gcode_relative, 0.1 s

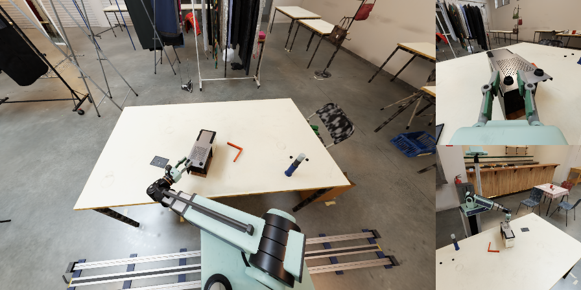R 502 302 934, 77 -64 -3, -64 -77 0, 35. Base. Camera 31 163 1658, 62 -5 -78, -9 -100 0

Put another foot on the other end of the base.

G91 G1 X-0.9 Y0.6 Z3.4
